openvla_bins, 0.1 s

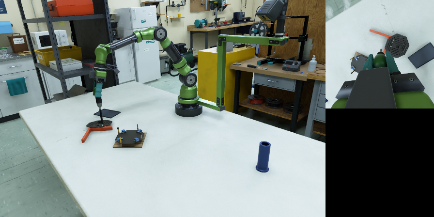R -341 -74 1211, -16 97 17, -47 -23 85, 36. Camera 590, -6 -92 -38

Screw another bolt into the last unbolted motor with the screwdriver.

138 130 115 130 115 124 0
